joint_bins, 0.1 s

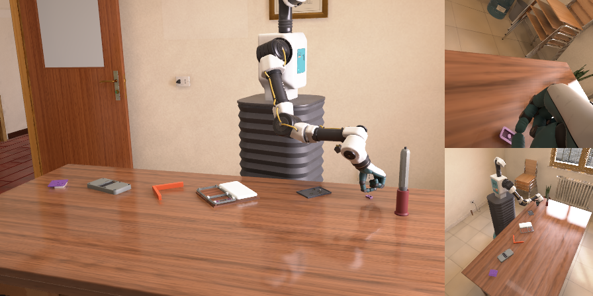R joints 21 20 73 53 -79 -67, 489 -293 20, 0 0 -100, 51 86 0, 0, tips 17 37 106, 19 53 107, 7 43 69, -10 41 62, -22 40 56. Torso joints 405. Base. Camera 970 -2001 653, -54 80 -25, 83 55 -4

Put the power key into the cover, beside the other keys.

128 128 124 128 130 125 32 128 126 129 128 129 127 128 128 128 128 128 128 128 128 128 128 128 128 128
